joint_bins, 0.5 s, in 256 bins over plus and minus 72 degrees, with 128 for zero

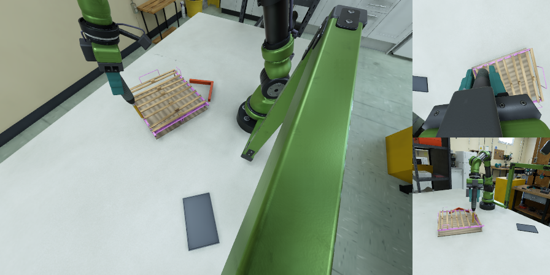R joints -23 19 12 85 -16 69 -42, 402 288 244, 17 25 -95, 83 -55 0, 34. Camera 12 444 528, 23 -41 -88, -87 -49 0

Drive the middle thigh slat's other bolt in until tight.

121 124 127 138 126 118 152 0
